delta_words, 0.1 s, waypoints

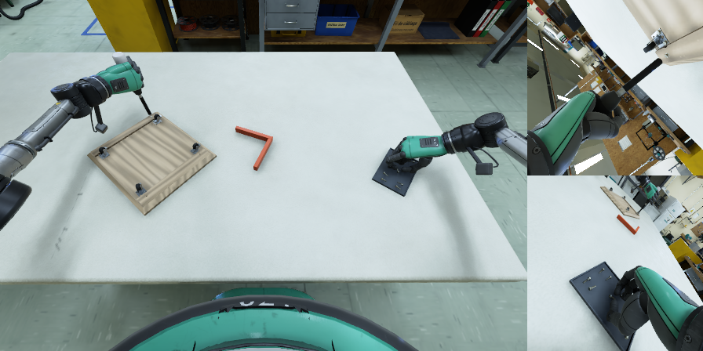R 405 559 383, -8 100 2, -96 -8 27, 2, tips 18 34 106, 19 60 108, 7 43 74, -10 40 66, -21 39 60. L -405 398 646, -26 10 96, -96 -15 -25, 0, tips 35 -64 102, 20 -37 68, 5 -36 68, -9 -32 63, -22 -31 61. Base. Head 0 52. Camera 562, 0 84 54, 100 0 0

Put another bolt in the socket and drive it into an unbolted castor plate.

R right 0 tipaway 0 close 1t500500500i500500500m500500500r500500500l500500500 L right 0 tipaway 0t500498500i501492488m499492492r499491491l500492487 B500499500 E500500
